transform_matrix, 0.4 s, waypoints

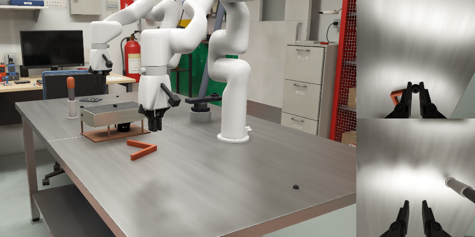R 364 -356 176, 0 1 -100, 99 16 1, 25. L 469 459 146, 0 0 -100, 98 21 0, 14. Camera 983 1499 439, -48 -84 -23, -87 50 0
right matrix: -0.158 0.987 0.005 0.364 0.987 0.158 0.009 -0.356 0.008 0.006 -1.000 0.176; gripper: 0.025
left matrix: -0.209 0.978 -0.003 0.469 0.978 0.209 0.003 0.459 0.004 -0.002 -1.000 0.146; gripper: 0.014

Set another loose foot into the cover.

right matrix: -0.113 0.994 0.004 0.289 0.994 0.113 0.000 -0.486 0.000 0.004 -1.000 0.165
left matrix: -0.151 0.989 -0.007 0.467 0.989 0.151 -0.001 0.308 0.000 -0.007 -1.000 0.163; gripper: 0.004
